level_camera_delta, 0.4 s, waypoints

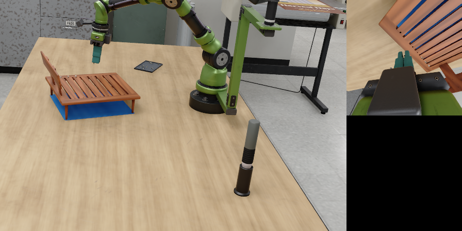R -258 607 1888, -9 100 1, -7 1 -100, 6. Camera 748, 4 40 92, 100 -10 0

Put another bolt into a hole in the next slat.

R475529457501498515494
